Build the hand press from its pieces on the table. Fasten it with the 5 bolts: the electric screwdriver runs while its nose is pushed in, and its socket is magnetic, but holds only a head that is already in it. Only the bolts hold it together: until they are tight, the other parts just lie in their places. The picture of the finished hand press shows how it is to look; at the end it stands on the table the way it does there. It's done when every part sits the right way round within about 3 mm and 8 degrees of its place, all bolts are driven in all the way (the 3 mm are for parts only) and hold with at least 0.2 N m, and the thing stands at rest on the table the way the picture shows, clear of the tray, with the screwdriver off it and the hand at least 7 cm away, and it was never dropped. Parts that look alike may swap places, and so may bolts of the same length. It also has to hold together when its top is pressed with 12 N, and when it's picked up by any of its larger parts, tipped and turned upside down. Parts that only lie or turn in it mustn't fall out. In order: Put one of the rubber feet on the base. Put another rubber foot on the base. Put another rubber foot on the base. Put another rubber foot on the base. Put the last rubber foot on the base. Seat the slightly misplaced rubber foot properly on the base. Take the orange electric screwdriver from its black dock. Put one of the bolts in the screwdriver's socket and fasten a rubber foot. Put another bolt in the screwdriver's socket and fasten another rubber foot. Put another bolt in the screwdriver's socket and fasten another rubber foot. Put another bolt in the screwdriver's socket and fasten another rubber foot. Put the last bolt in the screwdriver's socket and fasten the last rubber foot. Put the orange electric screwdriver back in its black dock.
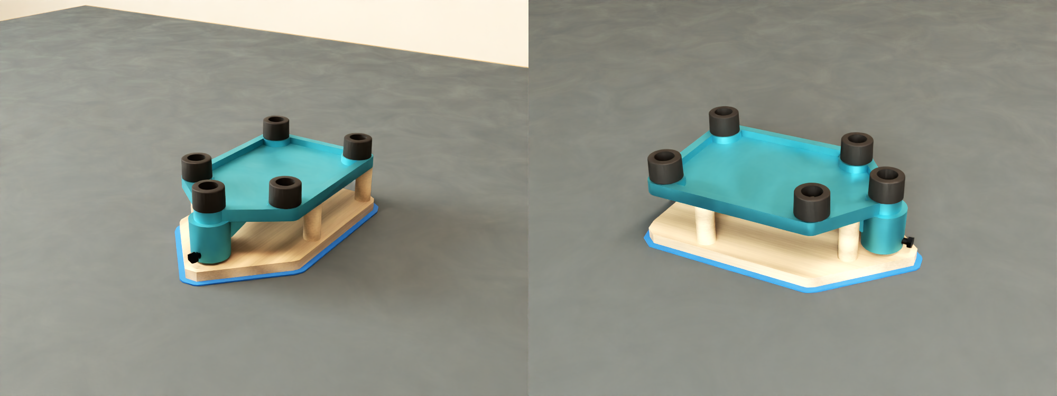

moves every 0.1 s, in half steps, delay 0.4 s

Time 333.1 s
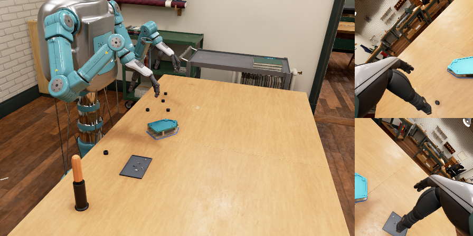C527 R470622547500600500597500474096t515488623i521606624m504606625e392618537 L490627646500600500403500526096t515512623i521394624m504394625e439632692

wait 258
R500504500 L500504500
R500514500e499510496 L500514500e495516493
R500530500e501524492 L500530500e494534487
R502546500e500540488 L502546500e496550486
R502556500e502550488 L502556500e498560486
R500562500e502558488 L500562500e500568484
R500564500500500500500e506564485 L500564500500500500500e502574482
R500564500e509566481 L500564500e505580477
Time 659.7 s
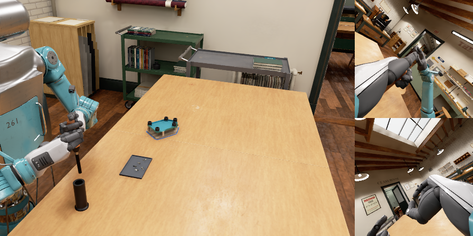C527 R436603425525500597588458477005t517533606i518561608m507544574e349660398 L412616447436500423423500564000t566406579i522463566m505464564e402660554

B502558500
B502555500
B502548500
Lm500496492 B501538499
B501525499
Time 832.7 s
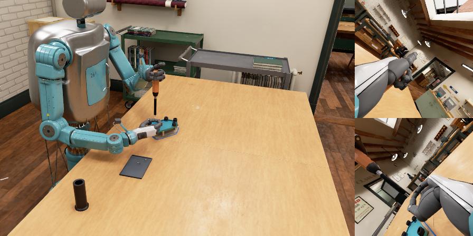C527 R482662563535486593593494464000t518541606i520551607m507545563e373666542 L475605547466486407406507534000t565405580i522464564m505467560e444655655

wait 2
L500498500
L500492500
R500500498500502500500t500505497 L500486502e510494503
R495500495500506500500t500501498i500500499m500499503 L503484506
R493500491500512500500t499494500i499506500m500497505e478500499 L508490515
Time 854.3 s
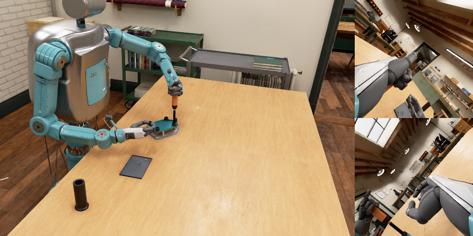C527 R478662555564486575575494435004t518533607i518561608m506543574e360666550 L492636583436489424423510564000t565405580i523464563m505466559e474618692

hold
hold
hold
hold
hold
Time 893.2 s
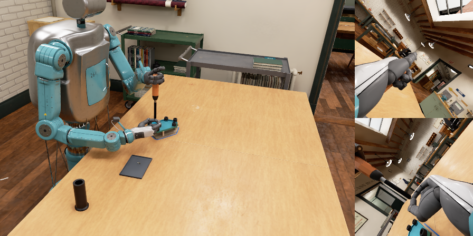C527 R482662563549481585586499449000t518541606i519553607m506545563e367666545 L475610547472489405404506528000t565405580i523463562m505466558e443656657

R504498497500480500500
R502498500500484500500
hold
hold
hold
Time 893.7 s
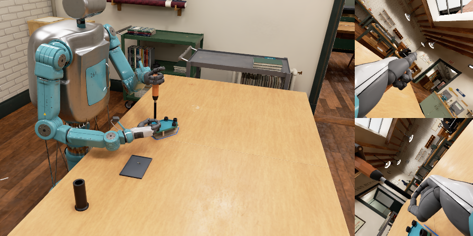C527 R482662563545481587589499454000t518541606i519553607m506545563e369666542 L475610547472489405404506528000t565405580i523463562m505466558e443656657

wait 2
L500498500
hold
L500494500
L500492500
L498488500
L498484500
L498480500
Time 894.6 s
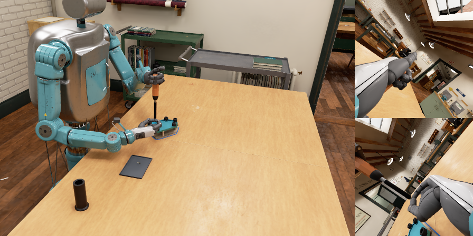C527 R482662563542481589591499458000t518541606i519553607m506545563e370666540 L475610547472489405404506528000t565405580i523463562m505466558e443656657

L500482500
L500484500
L500488500
L500492500
hold
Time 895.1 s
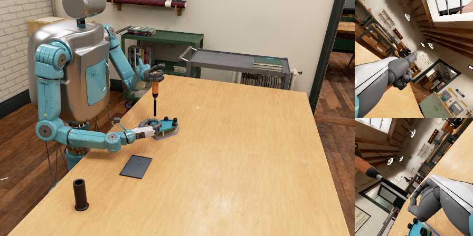C527 R482662563542481589591499457000t518541606i519553607m506545563e370666540 L475607547472488405404506528000t565405580i523463562m505466558e443656656

hold
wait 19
Rt502504498
hold
hold
hold
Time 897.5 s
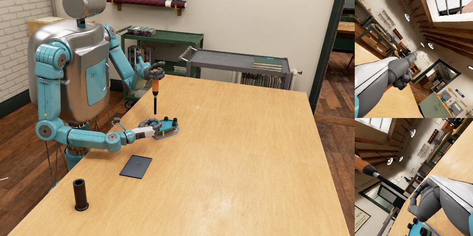C527 R482662563542481589591499457000t518541606i519553607m506545563e370666540 L475605547472488405404506528000t565405580i523463562m505466558e444655655

hold
hold
L498498500
Rt500504498
hold
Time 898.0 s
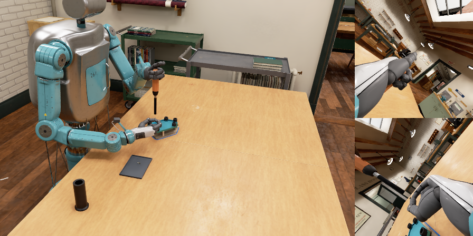C527 R482662563542481589591499457000t519541606i519553607m506545563e370666540 L475605547472488405404506528000t565405580i523463562m505466558e444655655

L500502500
L500504502
L500508502
L500510502
L500512502
L501512504
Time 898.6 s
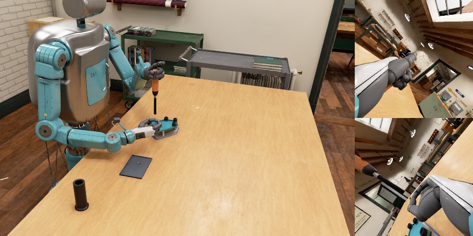C527 R482662563542481589590499457000t519541606i519553607m506545563e370666540 L475605547472488405404506528000t565405580i523463562m505466558e444655655

L500510502
L500508500
L500506500
L500504500
hold
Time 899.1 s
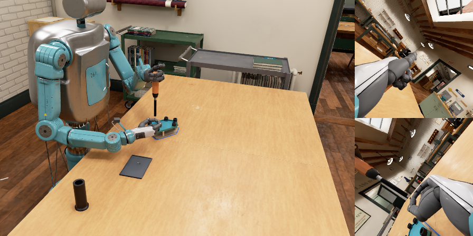C527 R482662563542481589591499457000t519541606i519553607m506545563e370666540 L475608548472488405404506528000t565405580i523463562m505466558e443656656

hold
hold
hold
hold
hold
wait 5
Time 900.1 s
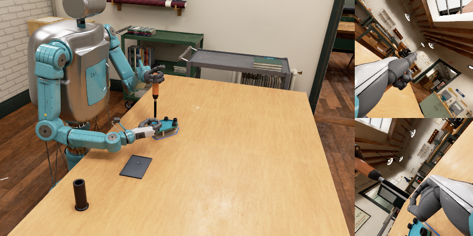C527 R482662563542481589590499457000t519541606i519553607m506545563e370666540 L475609548472488405404506528000t565405580i523463562m505466558e443656657

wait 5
L500500500
L500502500
hold
L500502500
hold
Rt499504498 L500502500
hold
hold
hold
hold
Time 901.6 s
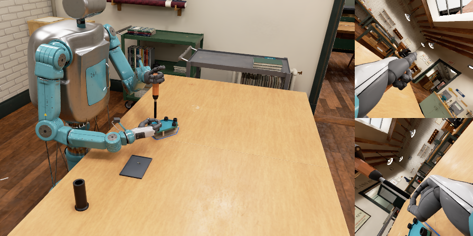C527 R482662563542481589591499457000t519541606i519553607m506545563e370666540 L475609548472488405404506528000t565405580i523463562m505466558e443656657

Le482508488
hold
L498498500
hold
hold
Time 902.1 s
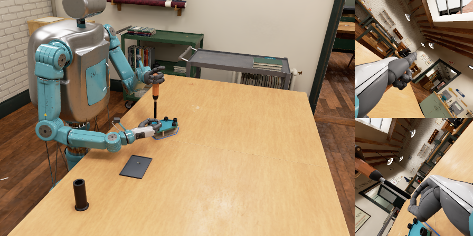C527 R482662563542481589590499457000t518541606i519554607m506545563e370666540 L476610548472488405404506528000t565405580i523463562m505466558e441657656

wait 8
L500500500
hold
L500502500
L500502500
L500502500
L500502500
hold
L500502500
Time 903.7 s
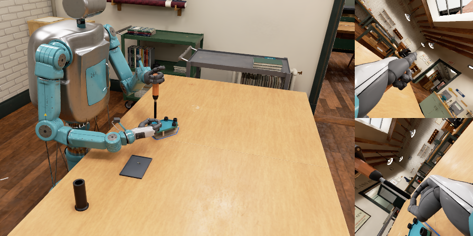C527 R482662563542481589590499457000t518541606i519554607m506545563e370666540 L475610548472488405404506528000t565405580i523463562m505466558e440657656

hold
Rt501504498
hold
hold
hold
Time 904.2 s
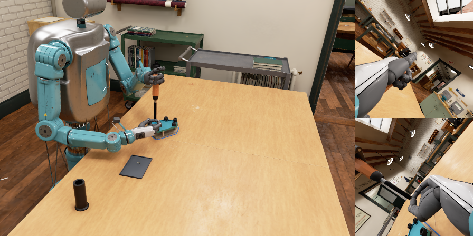C527 R482662563542481589590499457000t518541606i519554607m506545563e370666540 L475611548472488405404506528000t565405580i523463562m505466558e440658656

Le478508485
hold
L498498500
L500496500e509496505
L500492500
L500488500e517492504
L498480500
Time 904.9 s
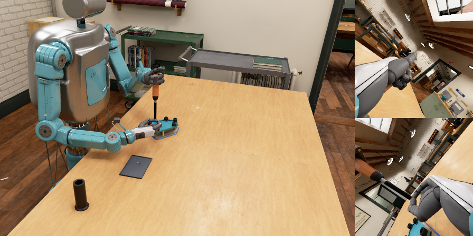C527 R482662563542481589590499457000t518541606i519554607m506545563e370666540 L475611548472488405404506528000t565405580i523463562m505466558e437659654

L500478500e520490501
L500480500
Rt500504498 L500486500e519490504
R500500500 L500488500
L500500500
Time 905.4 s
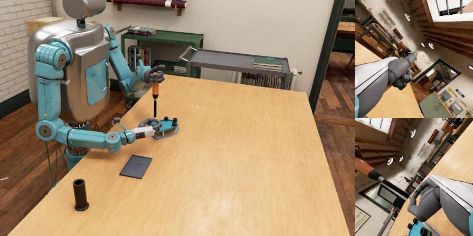C527 R482662563542481589591499457000t518542605i519552606m506545563e370666540 L475607548472488405404506528000t565405580i522463562m505466558e440657654

hold
hold
hold
hold
hold
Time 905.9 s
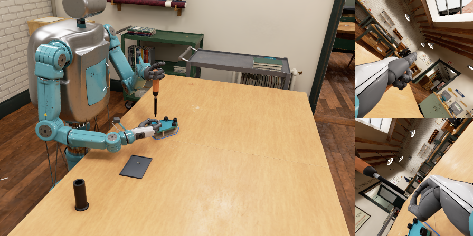C527 R482662563542481589590499457000t518542605i519552606m506545563e370666540 L475606548472488405404506528000t565405580i522463562m505466558e443656655

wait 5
L500496500
L500490500
R495500491t500502498i500498499m500500501 L501486504
R487500476t500497500i500503501m500500502 L499484508
R481498466t500492502i499507501m500499507 L504492526500506500500
R481498462t500491503i499509502m500499510 L509506549500512500500
R488498471t500493501i499506501 L513518567502516500500e555478604
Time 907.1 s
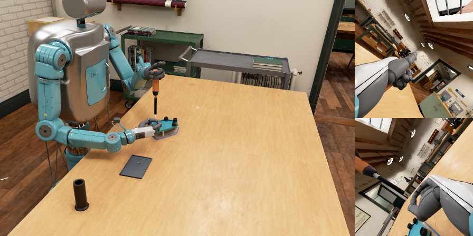C527 R482662562542481589590499457000t518542605i519552606m506545563e369666540 L475604548472488405404506528000t565405580i522463562m505466558e443655654

R494500487m500500505 L512522571502518500500
L512522571502520500500
L512522573502520500500
L511520567502518500500
L510516555500514500500
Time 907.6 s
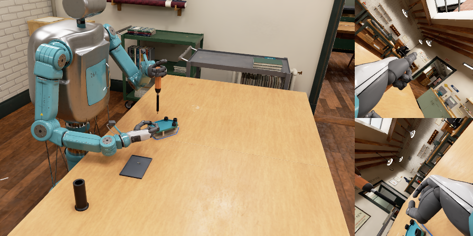C527 R478662555542481589590499457004t518533607i518561608m506543573e367665537 L477606559464488407407506536000t565405580i522463561m505466558e449653667

L508512545500512500500
L512514547502512500500e559346565
L517516562502512500500
L512518571502518500500
L512518571502520500500
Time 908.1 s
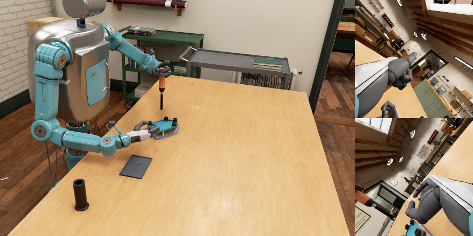C527 R478662555542481589590499457005t518533606i518561608m506543574e367665537 L478611577449488415414505550000t565405580i522463561m505465558e466629699

L510520561502520500500t498498500
L506524544502514500500t495497499
L502526526t494497499
L500530514502504498500t497499500
L501530506t502501501
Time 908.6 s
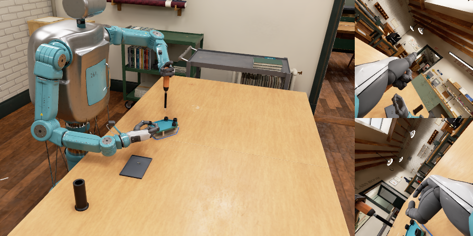C527 R478662555542481589591499457005t518533606i518561608m506543574e367665537 L482615593440488421420505560000t564405580i522463561m505465558e471604709

L498528502t504502501
L498522500
L498516500
L500510498
hold
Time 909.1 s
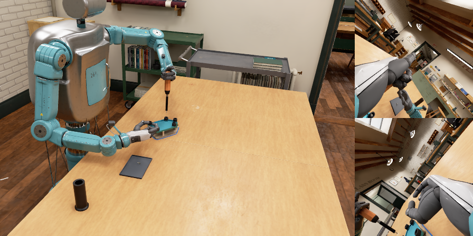C527 R478662555542481589590499457005t518533606i518561608m506543574e366665537 L482623598436489424423504564000t563404580i522463561m505465558e470603710

hold
hold
hold
hold
hold
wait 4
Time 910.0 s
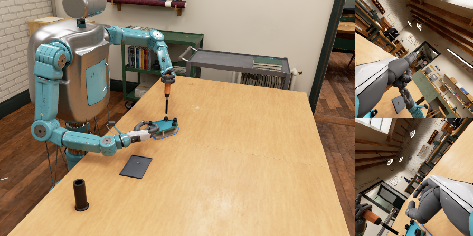C527 R478662555542481589591499457005t518533606i518561608m506543574e366665537 L482626598436489424423504564000t564404580i522463561m505465558e470604709

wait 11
L498500502
L499504504
L499506504
L501508506
L501508506
L499510506
L499510504
L500510502
L500508500
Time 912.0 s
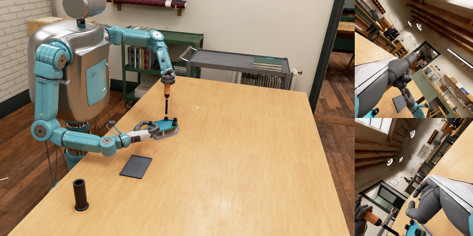C527 R478662555542481589591499457005t518533606i518561608m506543574e366665537 L482627599436489424423504564000t564404580i522463561m505465558e470605710

hold
hold
hold
L500500500
hold
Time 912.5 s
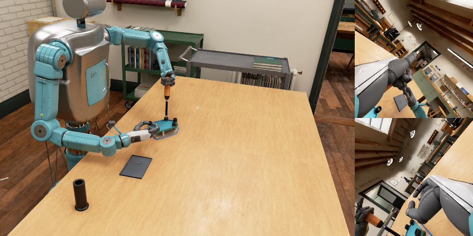C527 R478662555542481589591499457005t518533606i518561608m506543574e366665537 L482630600436489424423504564000t564404580i522463561m505465558e470606710

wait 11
L500502498
hold
L500504500
hold
L500504500
hold
L500504498
hold
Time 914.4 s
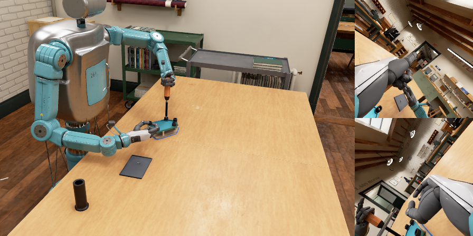C527 R478662555542481589591499457005t518533606i518561608m506543574e366665537 L482631600436489424423504564000t564404580i522463561m505465558e470607709

L500504500
hold
L500504500
hold
hold
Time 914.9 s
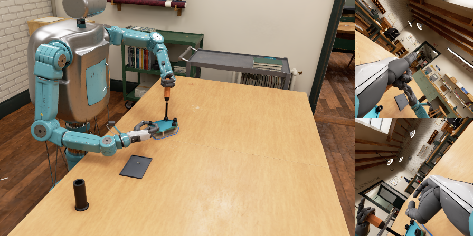C527 R478662555542481589591499457005t518533606i518561608m506543574e366665537 L482632600436489424423504564000t564404580i522463561m505465558e470607709

hold
hold
hold
Le487526510
hold
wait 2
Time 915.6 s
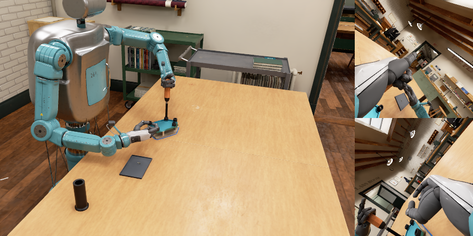C527 R478662555542481589591499457005t518533606i518561608m506543574e366665537 L482632600436489424423504564000t564404580i522463561m505465558e470608709

hold
hold
hold
hold
hold
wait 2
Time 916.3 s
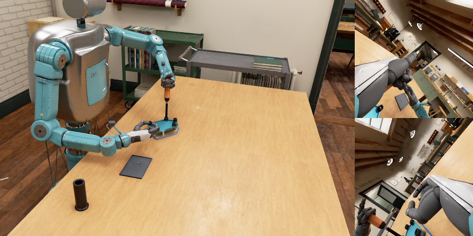C527 R478662555542481589591499457005t518533606i518561608m506543574e366665537 L482632600436489424423504564000t564404580i522463561m505465557e468611710

L498502500
L498506500
L500510500
L500512500
L500514500
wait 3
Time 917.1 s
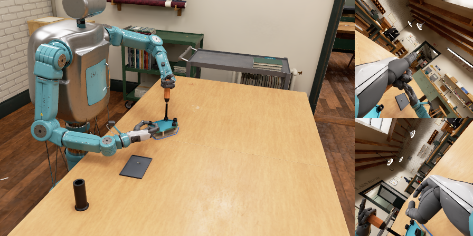C527 R478662555542481589591499457005t518533606i518561608m506543574e366665537 L482634600436489424423505564000t564404580i523463561m505465558e468612710

L500510502
hold
hold
hold
L502508500
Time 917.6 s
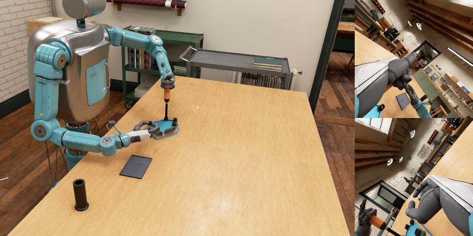C527 R478662555542481589590499457005t518533606i518561608m506543574e367665537 L482634600436490424424505564000t564405580i523463561m505465558e468612710

hold
hold
Le488526504
hold
L502510502
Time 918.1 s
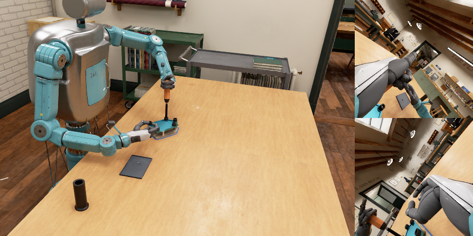C527 R478662555542481589590499457005t518533606i518561608m506543574e367665537 L482634600436490424424505564000t564405580i523463561m505465558e469612710

L502510502
hold
hold
hold
L502510502
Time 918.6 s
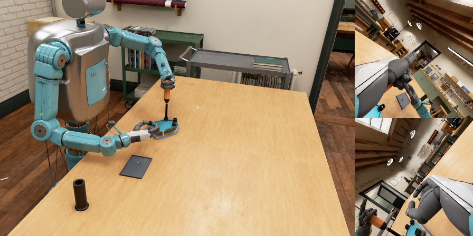C527 R478662555542481589591499457005t518533606i518561608m506543574e367665537 L482634600436490424424505564000t564405580i523463561m505465558e467614710

hold
hold
L500510500
hold
hold
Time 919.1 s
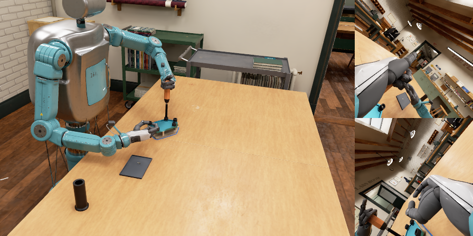C527 R478662555542481589590499457005t518533606i518561608m506543574e367665537 L482635600436490424424505564000t564405580i523463561m505465558e467614710

hold
hold
L502510502
hold
hold
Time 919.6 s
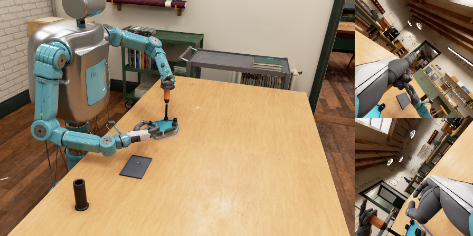C527 R478662555542481589591499457005t518533606i518561608m506543574e367665537 L482635600436490424424505564000t564405580i523463561m505465558e467615710

hold
L502510500
hold
hold
hold
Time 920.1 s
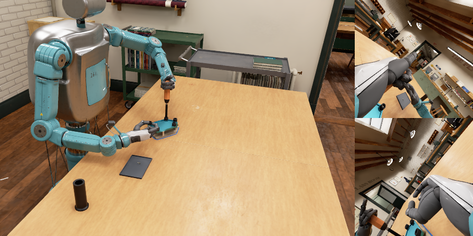C527 R478662555542481589591499457005t518533606i518561608m506543574e367665537 L482635600436490424424505564000t564405580i523463561m505465558e467615710

L500510502
hold
hold
L502510500
hold
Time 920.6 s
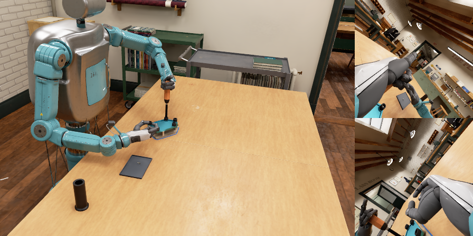C527 R478662555542481589591499457005t518533606i518561608m506543574e367665537 L482635600436490424424505564000t564405580i523463561m505465558e467615710

hold
hold
hold
hold
L500510502
